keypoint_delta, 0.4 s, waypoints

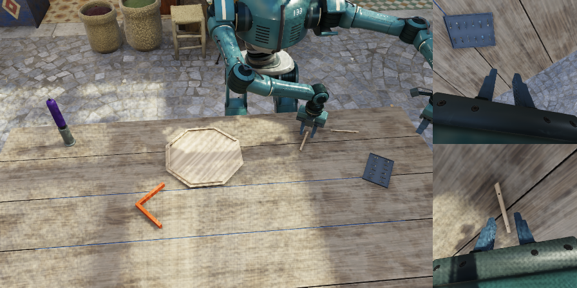R 380 1006 963, 0 100 0, 90 0 -43, 34. L 762 880 869, 0 100 0, 71 0 71, 30. Base. Camera 1064, 0 75 67, 100 0 0

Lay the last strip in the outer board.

R499503501502499500501499500 L500500500 B500500500
